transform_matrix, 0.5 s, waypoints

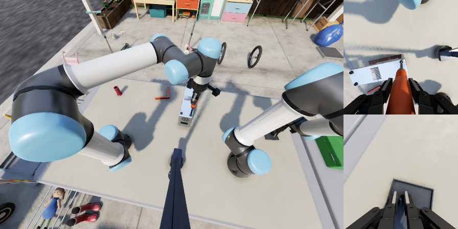R 331 -700 30, -41 -16 -90, -37 93 0, 14. L 294 -49 345, 0 -2 -100, -97 26 -1, 42. Camera -95 12 846, 48 9 -87, 18 -98 0
right matrix: -0.833 -0.373 -0.409 0.331 -0.336 0.928 -0.163 -0.700 0.441 0.002 -0.898 0.030; gripper: 0.014
left matrix: -0.261 -0.965 0.003 0.294 -0.965 0.261 -0.016 -0.049 0.015 -0.007 -1.000 0.345; gripper: 0.042

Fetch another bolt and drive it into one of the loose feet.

right matrix: -0.864 -0.322 -0.388 0.331 -0.286 0.947 -0.149 -0.700 0.415 -0.017 -0.910 0.052; gripper: 0.019
left matrix: -0.261 -0.965 0.003 0.294 -0.965 0.261 -0.016 -0.049 0.015 -0.007 -1.000 0.346; gripper: 0.033
